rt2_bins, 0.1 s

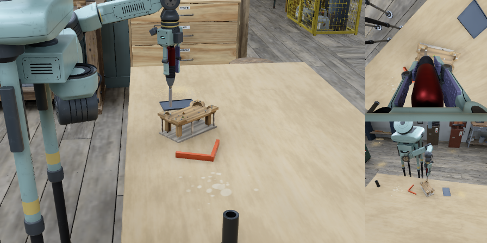R 499 380 254, 0 -2 -100, 61 79 -2, 35. Base. Camera 477 -1224 760, 4 91 -41, 100 -4 0

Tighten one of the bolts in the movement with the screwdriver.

0 128 127 123 129 128 128 255 128 128 128
